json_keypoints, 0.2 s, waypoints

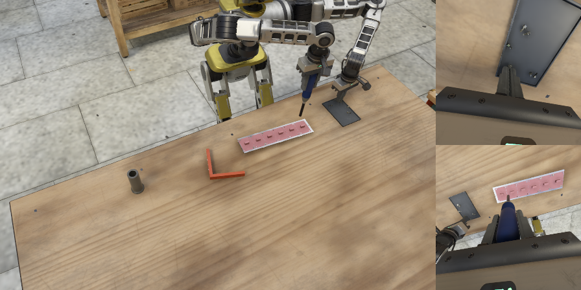R 432 52 1025, 0 0 -100, 0 -100 0, 32. L 344 313 781, -1 0 -100, 19 -98 0, 2. Base. Camera 1167 -568 1876, -56 21 -80, 35 94 0
{"right": {"points": [432.2, 51.7, 1144.5, 431.9, 77.7, 1024.6, 432.0, 25.8, 1024.5]}, "left": {"points": [345.0, 313.3, 900.7, 346.0, 302.3, 780.7, 341.9, 323.5, 780.7]}, "base": [0.0, 0.0, 0.000]}

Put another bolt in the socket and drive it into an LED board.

{"right": {"points": [432.2, 51.9, 1144.9, 432.0, 62.0, 1024.9, 432.1, 42.0, 1024.9]}, "left": {"points": [345.5, 306.2, 915.7, 348.1, 296.5, 795.7, 345.8, 316.4, 795.7]}, "base": [0.0, 0.0, 0.001]}
